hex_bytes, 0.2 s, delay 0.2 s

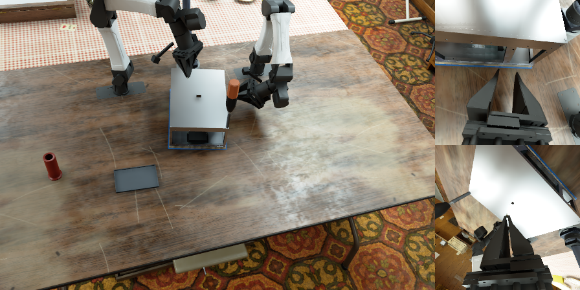R -10 1087 1192, 39 89 -22, -68 45 58, 5. L 182 1239 1266, -73 68 7, 10 0 100, 32. Camera 2071, 7 78 63, 100 -9 0

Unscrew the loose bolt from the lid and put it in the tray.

8B978483B8478669AAF74800800800800800800915
